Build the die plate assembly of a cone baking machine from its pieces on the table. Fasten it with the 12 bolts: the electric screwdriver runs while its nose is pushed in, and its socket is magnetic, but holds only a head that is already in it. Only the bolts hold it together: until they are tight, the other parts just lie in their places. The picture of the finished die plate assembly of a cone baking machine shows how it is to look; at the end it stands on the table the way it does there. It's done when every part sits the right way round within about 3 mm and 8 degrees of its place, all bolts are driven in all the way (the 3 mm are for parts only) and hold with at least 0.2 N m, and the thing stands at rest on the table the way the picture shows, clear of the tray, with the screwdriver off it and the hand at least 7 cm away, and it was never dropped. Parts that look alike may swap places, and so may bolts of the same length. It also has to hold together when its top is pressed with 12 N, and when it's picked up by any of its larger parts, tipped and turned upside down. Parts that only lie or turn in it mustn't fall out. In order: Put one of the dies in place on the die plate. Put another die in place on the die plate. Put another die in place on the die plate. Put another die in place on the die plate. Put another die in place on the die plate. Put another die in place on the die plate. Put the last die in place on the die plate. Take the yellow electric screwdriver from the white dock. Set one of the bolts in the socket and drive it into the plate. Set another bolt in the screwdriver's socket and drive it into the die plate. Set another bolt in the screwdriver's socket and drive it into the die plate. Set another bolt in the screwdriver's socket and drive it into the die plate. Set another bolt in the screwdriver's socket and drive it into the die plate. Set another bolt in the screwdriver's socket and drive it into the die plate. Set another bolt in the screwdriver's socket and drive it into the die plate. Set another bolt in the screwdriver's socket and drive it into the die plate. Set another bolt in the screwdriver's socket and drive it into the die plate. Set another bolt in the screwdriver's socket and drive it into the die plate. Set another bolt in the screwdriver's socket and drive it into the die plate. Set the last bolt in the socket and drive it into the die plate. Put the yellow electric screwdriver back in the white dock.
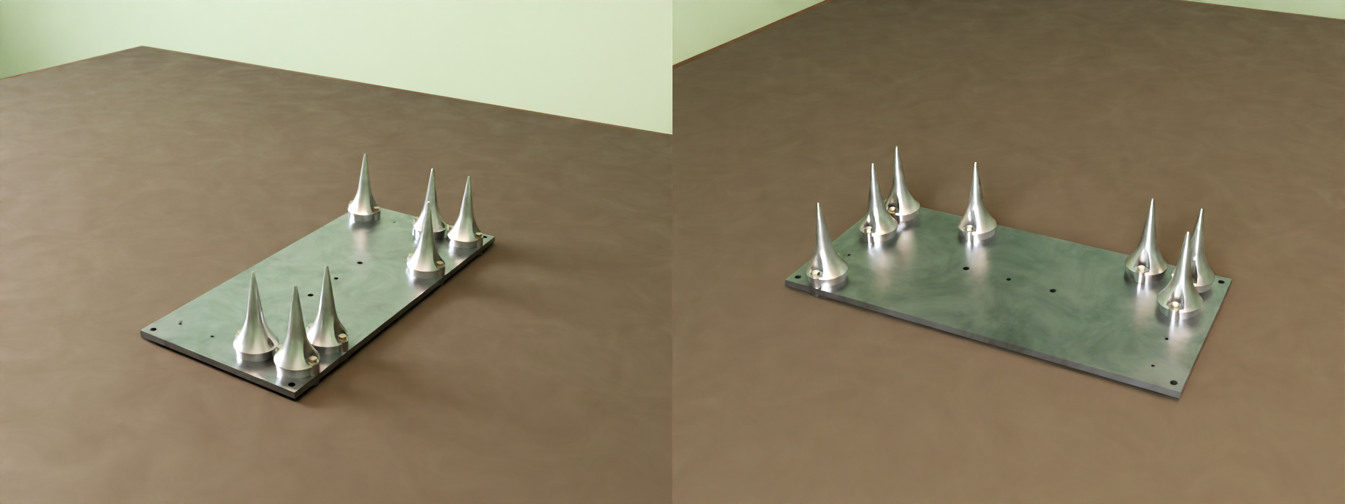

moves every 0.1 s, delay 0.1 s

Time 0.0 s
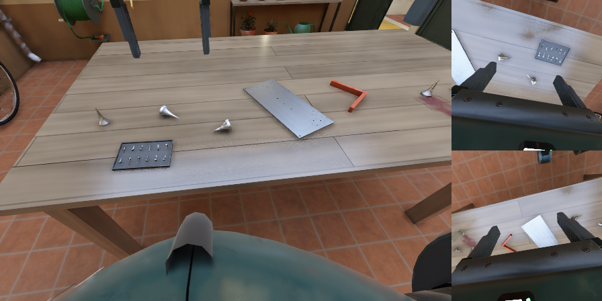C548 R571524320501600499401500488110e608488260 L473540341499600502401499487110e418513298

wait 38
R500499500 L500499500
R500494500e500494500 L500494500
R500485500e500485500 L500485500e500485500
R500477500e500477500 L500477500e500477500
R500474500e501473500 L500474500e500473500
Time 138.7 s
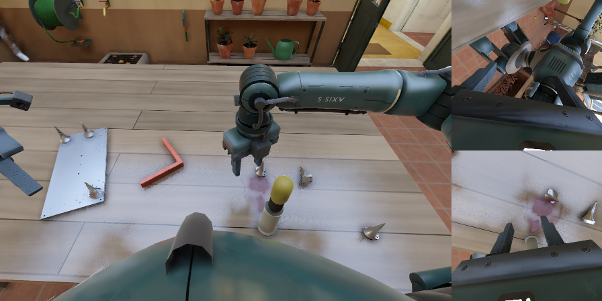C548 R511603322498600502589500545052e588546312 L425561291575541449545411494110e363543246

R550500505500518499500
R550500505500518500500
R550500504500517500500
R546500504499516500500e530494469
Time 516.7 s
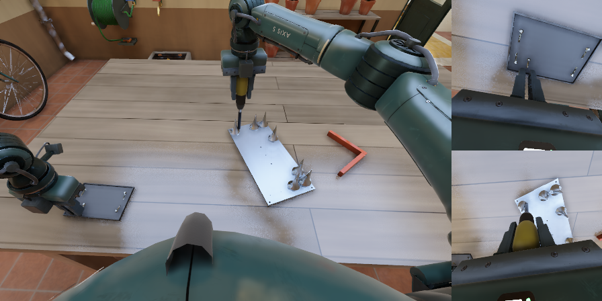C548 R507589377500600502599500512035e557540320 L405620304500600498600500492007e363544245

hold
R501500500
R501502500
R501503500
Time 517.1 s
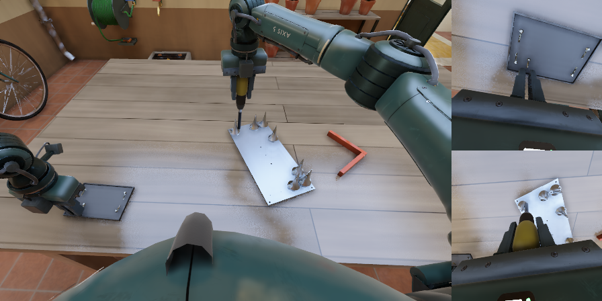C548 R507590377500600502599500512035e558540320 L405620304500600498600500492007e363544245

R500503500
R500504500
R501505500
R501505500
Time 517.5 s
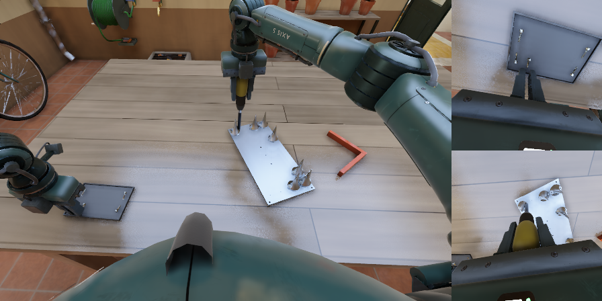C548 R507590377499600503599500512035e558541320 L405620304500600498600500492007e363544245

R501505500
hold
R501505500
R501506500
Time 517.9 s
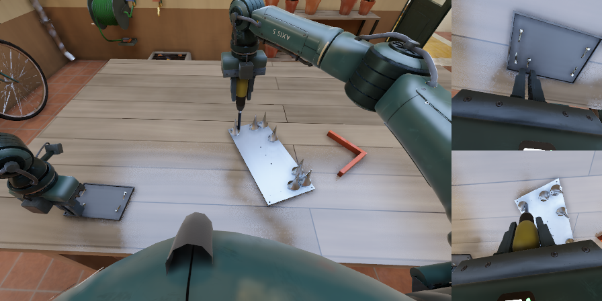C548 R507590377499600503599500512035e558541320 L405620304500600498600500492007e363544245

hold
hold
hold
hold
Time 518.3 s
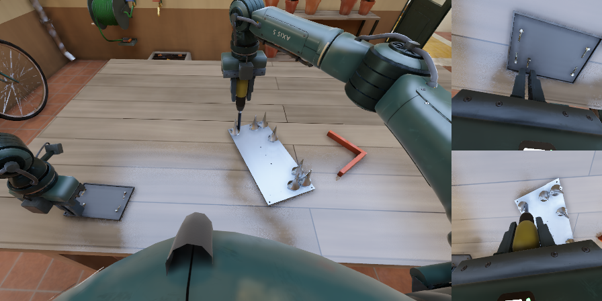C548 R507591377499600503599500512035e558541320 L405620304500600498600500492007e363544245

hold
hold
R501505500
R501506500
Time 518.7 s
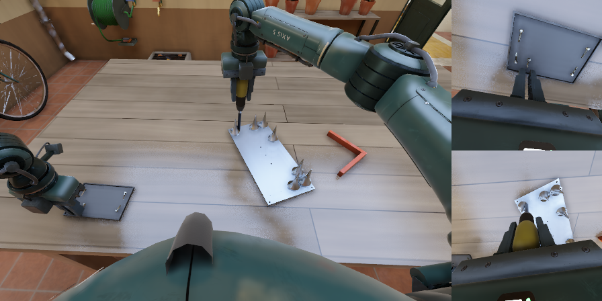C548 R507591377499600503599500512035e558541320 L405620304500600498600500492007e363544245

hold
hold
hold
R501506500
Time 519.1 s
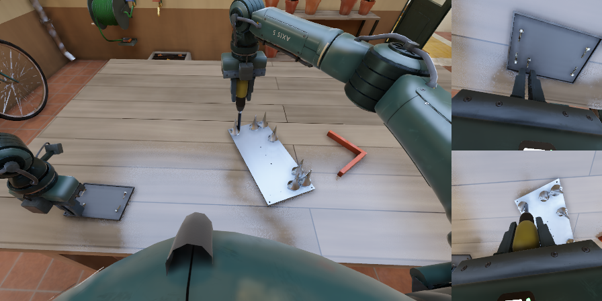C548 R507591377499600503599500512035e558541320 L405620304500600498600500492007e363544245

L500501501
L500501502
L500502503
R501506500 L500503504
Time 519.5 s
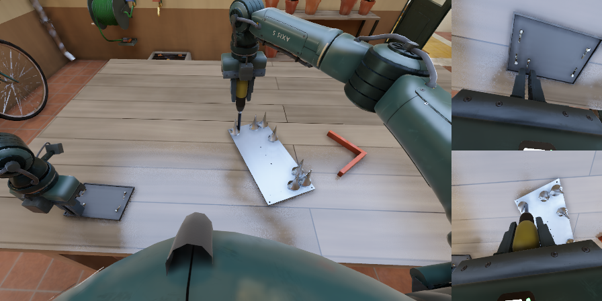C548 R507591377499600503599500512035e558541320 L405621305500600498600500492007e363544245

L500504505e501498508
Re500502500 L500505506
L500503505
L500504502
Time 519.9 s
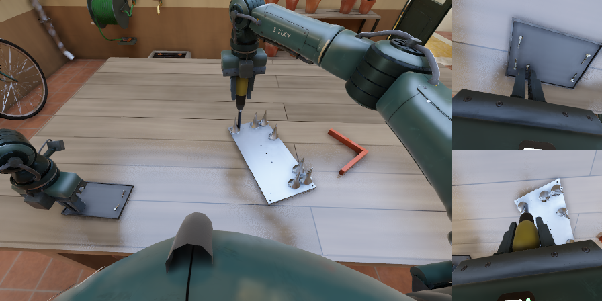C548 R507590377499600503599500512035e558541320 L405620307500600498600500492007e364542248

L500505501
R501506500 L500503501
L500502500
L500502500
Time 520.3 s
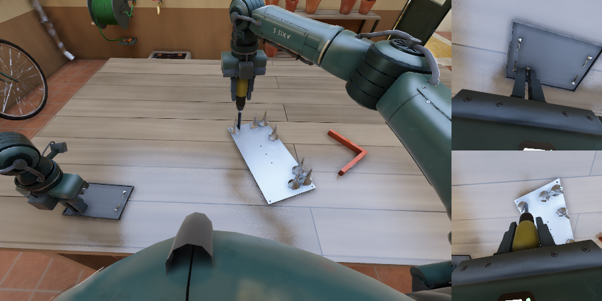C548 R507590377499600503599500512035e558540320 L405622307500600498600500492007e364542249

L500502500499500500500
hold
R501506500
hold
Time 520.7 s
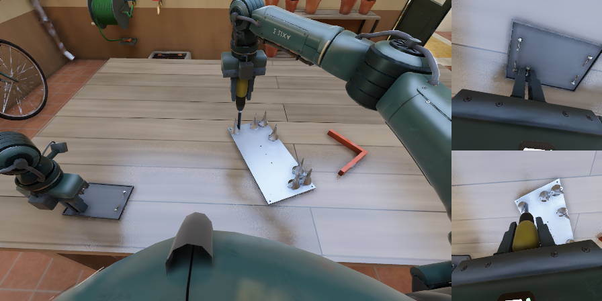C548 R507590377499600503599500512035e558540320 L405622307500600497600500492007e364542249

hold
R501506500
L500502500500500500497
hold
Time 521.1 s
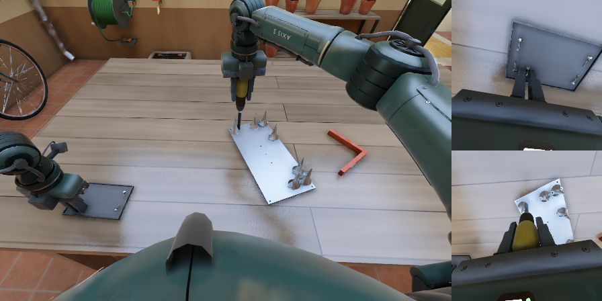C548 R507591378499600503599500512035e558540320 L405622307500600498600500492006e364542249

L499502500500500500497
hold
R501506500
hold
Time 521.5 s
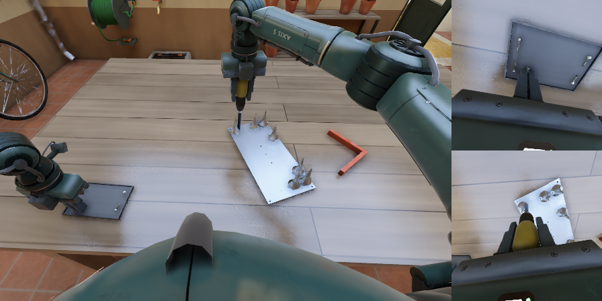C548 R507591377499600503599501512035e558541320 L405622307500600498600500492002e364543249

hold
hold
R501506500
hold
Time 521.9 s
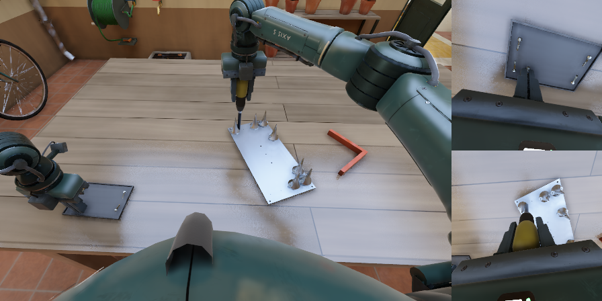C548 R507591377499600503599501512035e558541320 L405622307500600498600500492002e364543249

hold
hold
R501506500
hold
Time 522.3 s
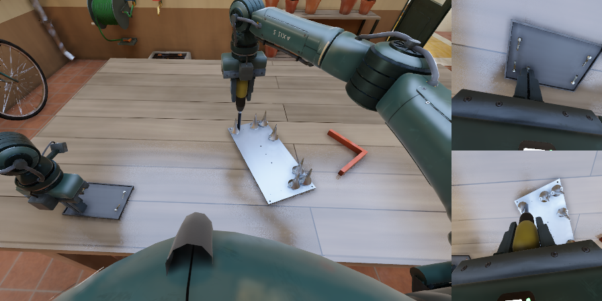C548 R507591378499600503599501512035e558541320 L405622307500600498600500492002e364543249

hold
hold
hold
hold
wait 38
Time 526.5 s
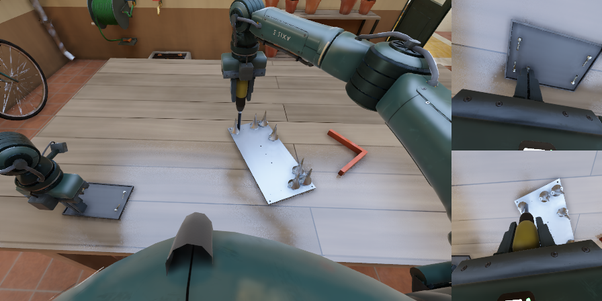C548 R507591378499600503599501512035e558541320 L405622307500600498600500492002e364543249

hold
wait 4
R501504500 L500500501
R501500500 L502497501500502500500
R501492500 L507491502500505498500
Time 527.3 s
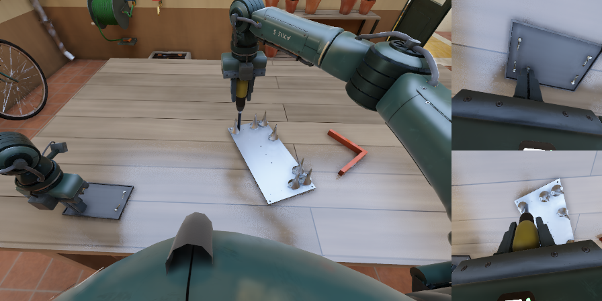C548 R507591377499600503599501512035e558541320 L405622307500600498600500491002e364542249

R502481500 L516485504501510494500
R501469499 L527481506502516490500
R498463497500500501500 L538479509504523487500
R496465492500500504500 L546479512507528484500
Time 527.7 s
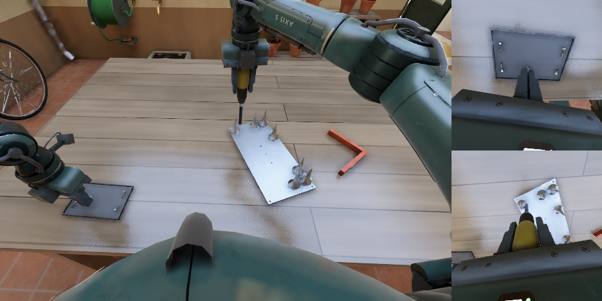C548 R507582377500600503599500512035e557537320 L413616308510600499596490474002e364542249

R494470483499500507500 L551480513509531483500
R490476471498500511500 L553480512511531482500
R486483459497500515500 L553479513513530482500
R483489451497500518500 L552479514516529483500
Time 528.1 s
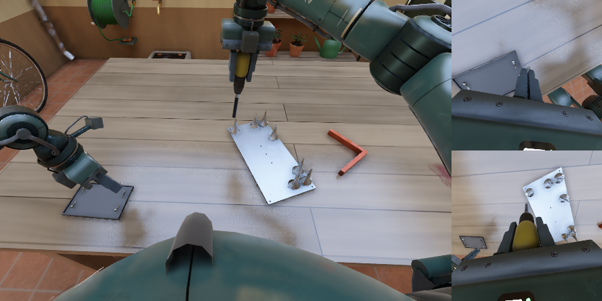C548 R504570368488599501599512511035e563533319 L434607313534594502571476433002e366542255

R482491446497500519500 L552479514518529483500
R483491445497499520500 L550478514519527483500
R484490445496499520500 L547478513519524485500
R485490448496500519500 L543478511517520487500
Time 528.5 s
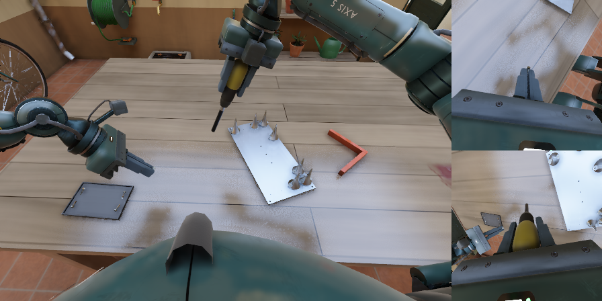C548 R495565343458591498590542511035e583542314 L457597320559580507528487405002e370546264

R486491454497500517500 L536480508514514490500e509503516
R488493463497499514500 L526485506510509494500
R491495474498499510500 L515490503505504497500
R494497485498500506500 L507494502
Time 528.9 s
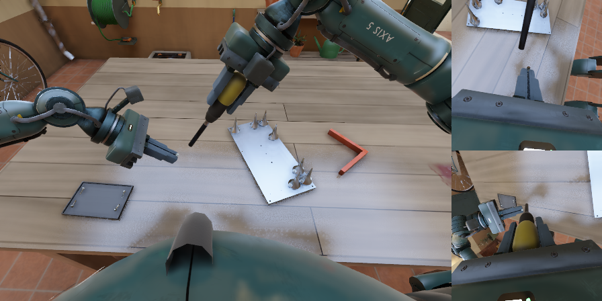C548 R490561329442581495581558510035e589546311 L469590322568573508513499401002e373546269

R497498493499500503500 L502497500
L500499500500500500500
hold
hold
hold
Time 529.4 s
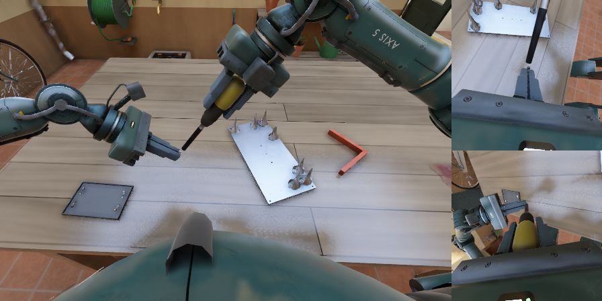C548 R489561326439579494579561509035e591547310 L470589322569572508513499401002e374546270

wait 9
R500500500500500501500
hold
hold
hold
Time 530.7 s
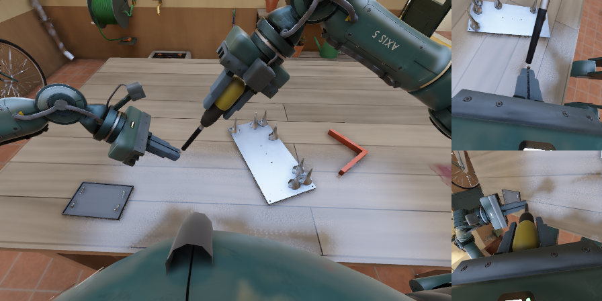C548 R489561326439579494578562509035e591548310 L470589322569572508513499401002e374546270

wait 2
L501499501
L503498502
L504498502
L504497501
L503496501
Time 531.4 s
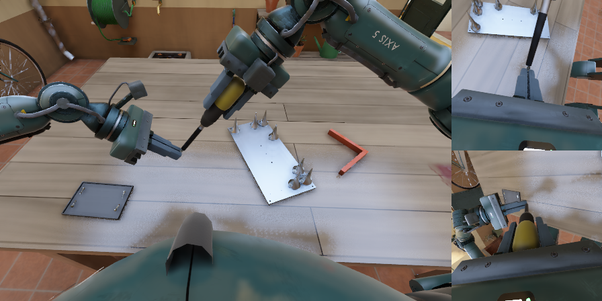C548 R489561326439579494578562509035e591548310 L471588323569572508513499401002e374546271

L503496501
L504496501
L505494501
L505493501
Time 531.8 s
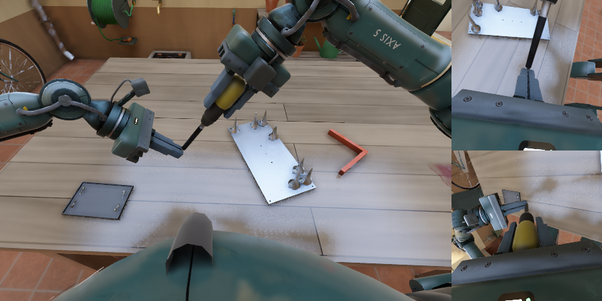C548 R490560326439579494578561509035e591548310 L471588323568573508513499401002e375545272

L505493501
L506493501
R498502499
L504495500
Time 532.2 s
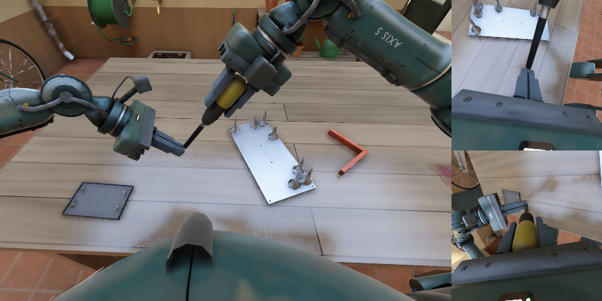C548 R490560326439579494578562509035e591547310 L472586323568573508513499401001e376544273

L502497500
L501498500
L500499500
L500499500
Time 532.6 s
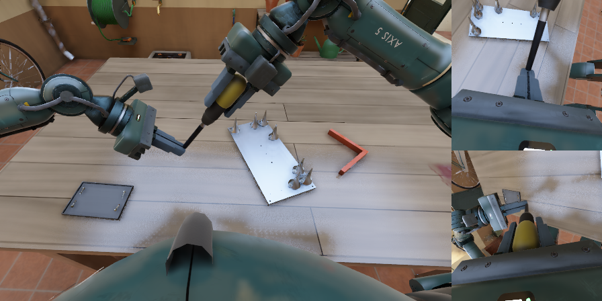C548 R490560326439579494578562509035e591547310 L473586323568573508513499401002e376544273

L501499500
L501499500
L501499499
L500500499
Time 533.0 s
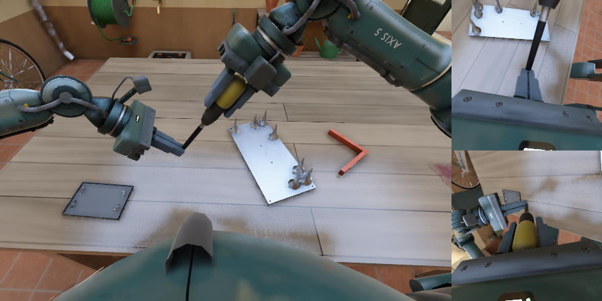C548 R490560326439579494578562509035e591548310 L472587323568573508513499401001e375545273

hold
L500500500
L500500500
hold
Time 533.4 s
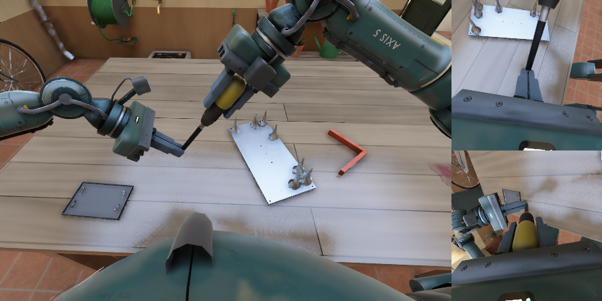C548 R490560326438579494578562509035e591548310 L472587323568572508513499401001e375545272

hold
hold
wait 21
L500500500500501499514
L500500500500501499508
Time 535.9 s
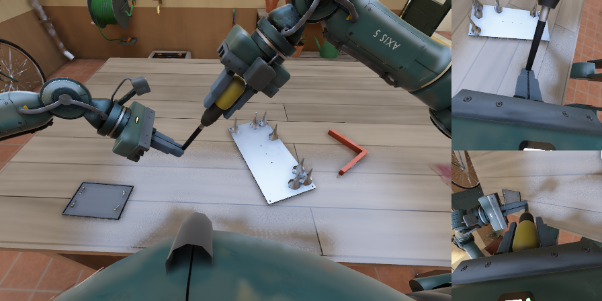C548 R490561326439579494578562509035e591548310 L472587323569572508512499401007e375545272

L500500500500500500500
R502497501 L498501499
R504495502 L495502499501501501500
R505492508501500498500 L490504498503504503500
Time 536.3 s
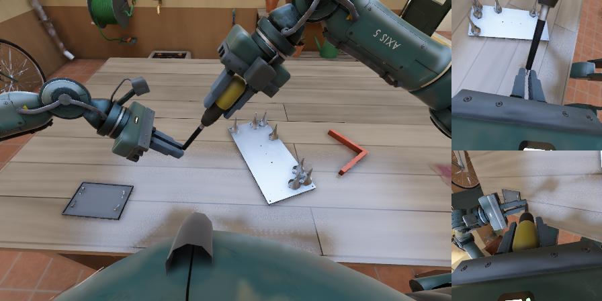C548 R490560326439579494578562509035e591548310 L471587323569572508512499401008e375545272

R505492515501500496500 L486506497506507505500
R504494525501500493500 L481509495510512508500
R503497534501501490500 L478513494513516511500
R503500542502501488500 L477515493514520513500
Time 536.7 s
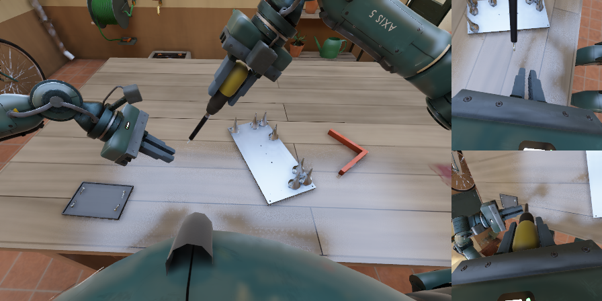C548 R492558334445583495583555510035e588545311 L465590322563577507498511401008e373545269

R506502545503500487500 L477516493515522515500e497495496
R514505544503500486500e477482508 L477516493514524515500
R522505542502500486500 L477516493513524515500
R531504538503501486500 L477515493512525514500
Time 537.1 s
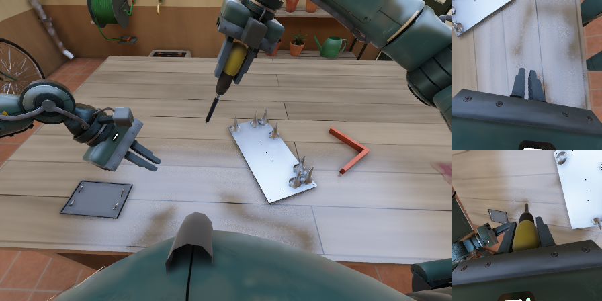C548 R496558352462593497592538511035e578536316 L455595319549587506463527411008e372542267

R538505533503501486500 L478516493511526514500
R545504525503500485500 L478516493510527515500
R549502516502500485500 L478515493509527515500e500496500
R548504509502500487500e517489494 L477514493507527514500
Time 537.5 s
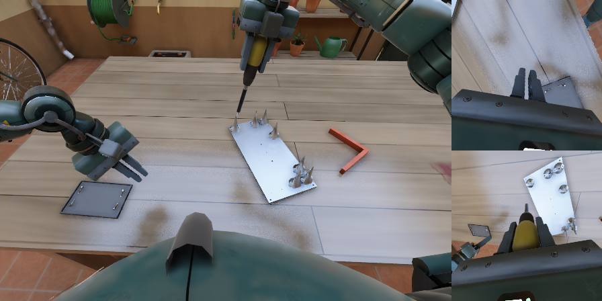C548 R513561365482598500598518512035e575531316 L446602316532595506428528437008e371543266

R545508505502500488500 L477514493505527514500
R535515502501500491500e518497493 L477515493504528514500
R525520501501500494500 L477515493503529513500
R514523501501500496500 L479515493502527512500
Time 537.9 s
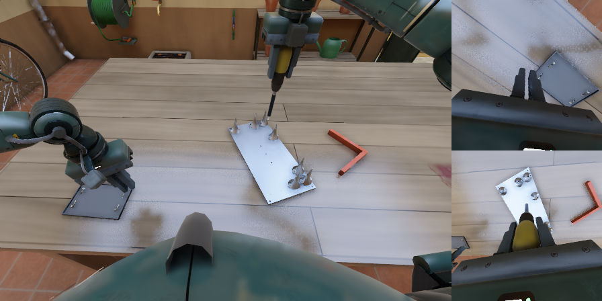C548 R530568367497600502599502512035e582530314 L436610314514599504405515473008e371543266

R506528500 L482515494501523511500
R501527500 L486515495500518509500
R501523500 L489514496500513506500
R500515499 L493512497500508503500
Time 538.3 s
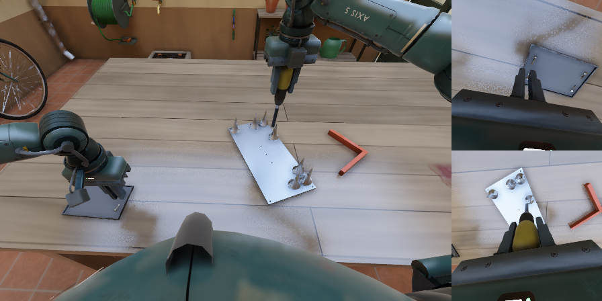C548 R533579367500600503599500512035e585534313 L429616311501600502400501504008e371544266

R499510499 L497509499
R500505499 L500505500
hold
R500499500 L500500500
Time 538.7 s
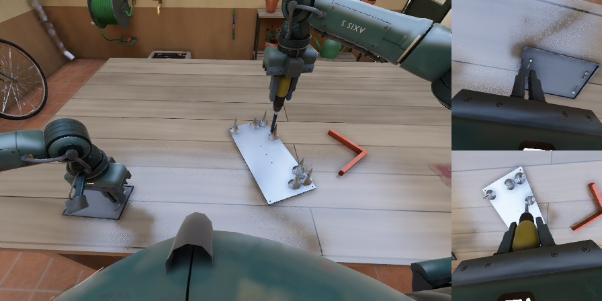C548 R533583366500600503599500512035e586537312 L428619311500600502400500509008e371545266

hold
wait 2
L500500500
hold
hold
